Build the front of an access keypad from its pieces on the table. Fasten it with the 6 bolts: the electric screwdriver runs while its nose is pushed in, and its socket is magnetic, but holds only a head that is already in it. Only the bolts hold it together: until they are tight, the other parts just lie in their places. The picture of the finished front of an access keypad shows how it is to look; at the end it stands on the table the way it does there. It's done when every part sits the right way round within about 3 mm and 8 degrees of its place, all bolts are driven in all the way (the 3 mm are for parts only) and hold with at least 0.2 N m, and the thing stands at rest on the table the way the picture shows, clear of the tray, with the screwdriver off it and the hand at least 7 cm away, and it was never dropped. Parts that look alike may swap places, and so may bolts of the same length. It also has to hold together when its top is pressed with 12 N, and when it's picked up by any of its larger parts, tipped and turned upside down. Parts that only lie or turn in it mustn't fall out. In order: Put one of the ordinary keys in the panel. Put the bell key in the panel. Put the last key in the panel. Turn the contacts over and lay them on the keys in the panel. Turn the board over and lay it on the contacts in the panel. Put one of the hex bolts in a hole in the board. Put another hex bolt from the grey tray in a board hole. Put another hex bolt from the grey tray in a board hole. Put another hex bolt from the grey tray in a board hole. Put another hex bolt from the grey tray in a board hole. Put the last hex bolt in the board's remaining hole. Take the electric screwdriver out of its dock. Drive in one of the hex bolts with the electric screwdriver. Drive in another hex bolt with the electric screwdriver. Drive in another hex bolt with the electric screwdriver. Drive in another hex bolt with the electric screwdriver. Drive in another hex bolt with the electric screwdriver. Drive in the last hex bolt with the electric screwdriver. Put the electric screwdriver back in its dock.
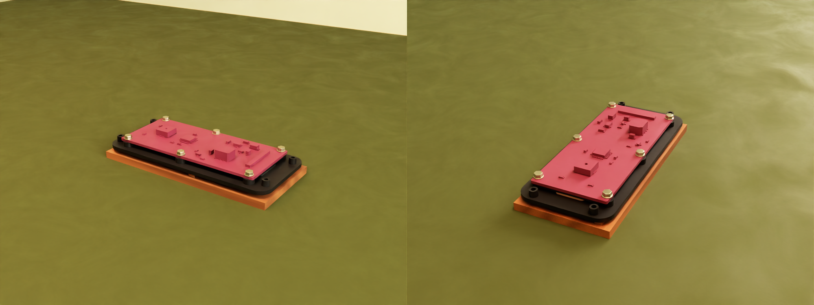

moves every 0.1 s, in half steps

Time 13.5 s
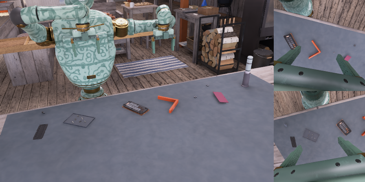C528 R430598544502600499596499529110e357545540 L534612589500600500595500530110e545587653

hold
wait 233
B500504502
B500511506
R503498503 L503500503 B501521511
B501530516
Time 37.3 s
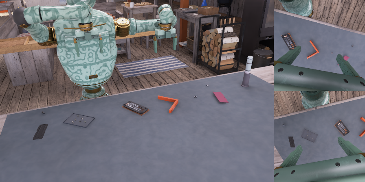C528 R435598546502600499595498531110e363545541 L538612592501600500595499532110e549587657

B501538520
R501500501 B501545523
B501549525
B501552527
B501553528
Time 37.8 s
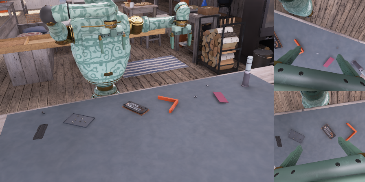C528 R467598556502600499592498539110e395545545 L566612611500600500592500540110e570587676

B501552527
B501550526
B501544523
B501537520
B500529516
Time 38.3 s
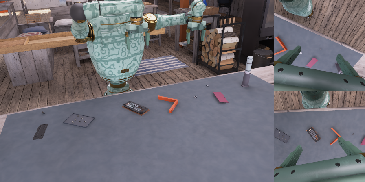C528 R498598569502600499588499547110e427545551 L592612633500600500588500548110e590587698

B500521511
B501511505
hold
hold
hold
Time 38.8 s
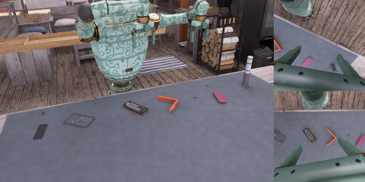C528 R505598572502600500587499549110e435545553 L597612638500600500587500550110e595587704

hold
hold
hold
hold
hold
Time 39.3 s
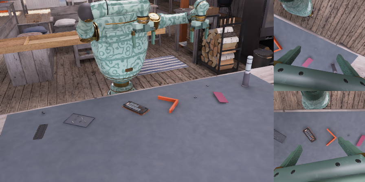C528 R505598573502600500587499549110e435545553 L597612638500600500587500550110e595587703

hold
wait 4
R500500500 L500500500
R500510500 L500510500
R501528499e504530490 L500528500e501520501
R500546497501500501500e506550484 L500544500501500501500e504538498
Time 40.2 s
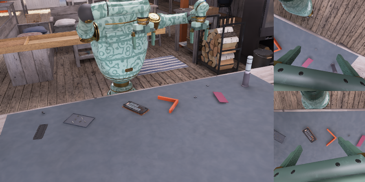C528 R505601573502600499587498549110e435548552 L597615638501600500587500550110e594588704

R500556497e506560481 L500554497e504550498
R500550500e505556483 L501552499e503546503
R497542503e503550484 L497546503e500540506
R496530504499500499500 L496532504499500499500e499526507
R499512504 L497512503e497510506
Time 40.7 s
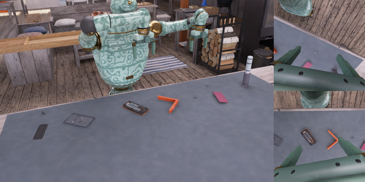C528 R505614572502600500587499549110e437562547 L597628638500600500587500550110e595599704

hold
hold
hold
hold
hold
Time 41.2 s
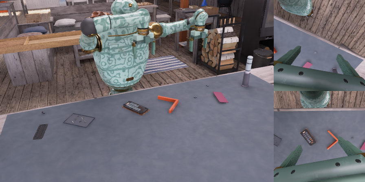C528 R505614573502600500587498549110e437563547 L597628638500600500587500550110e595599705

hold
hold
hold
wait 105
L500504497499502501500
L501512490497502506500
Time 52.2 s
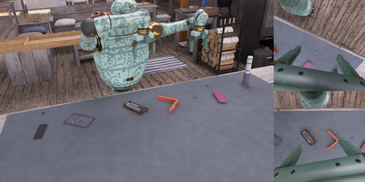C528 R505614573502600500587498549110e437563547 L597628638499600500587501549110e595599705

L502520480496504510500
L502530467494508513500e510530477
L502540456492512515500e511530472
L498544445492514515500e513534461
L495550434492516515500e516538450
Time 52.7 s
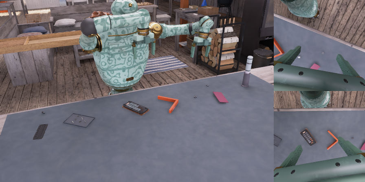C528 R505614573502600500587499549110e437563547 L598638626486599495590515540110e597607698

L493552424492520512500e515532441
L488554417492524509500e513526431
L487552413493528505500e511516424
L488550411494530500500e511508419
L490544413497530495500e508498419
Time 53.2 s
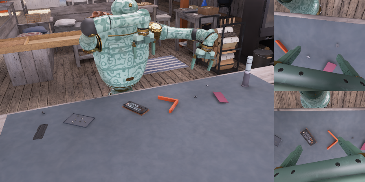C528 R505614573502600500587499549110e437563547 L595653604479598496596521517110e601613679

L495538418498530487500e503488422
L499530426498528482500e499480426
L505522437498526482500e496474435
L510516447499524480500e496472445
L513510458500520482500e495474455
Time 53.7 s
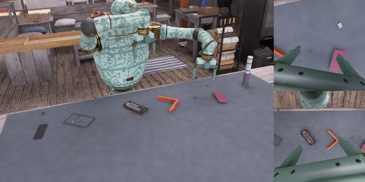C528 R505614573502600500587499549110e437563547 L597660586493600500599507493110e601608660

L512506468501516484500e495478466
L510500480499510489500
L507498490498506493500
L503498497
hold
hold
